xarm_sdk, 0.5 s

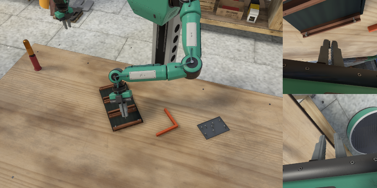R 431 -441 159, 0 0 -100, -100 5 0, 18. L 687 308 89, 34 52 -78, -57 78 27, 6. Base. Camera 1186 827 1122, -49 -40 -77, -64 77 0
right.set_servo_cartesian([430.9, -440.7, 159.3, -180.0, -0.2, -92.9])
right.set_gripper_position(140)
left.set_servo_cartesian([686.8, 308.0, 88.9, 160.8, 33.9, -154.7])
left.set_gripper_position(48)
base.move(0.0, 0.0, 0.0)

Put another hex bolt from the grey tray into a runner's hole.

right.set_servo_cartesian([430.8, -440.9, 159.2, -180.0, -0.2, -92.9])
left.set_servo_cartesian([690.3, 203.8, 72.5, 178.4, 28.6, -123.3])
left.set_gripper_position(46)
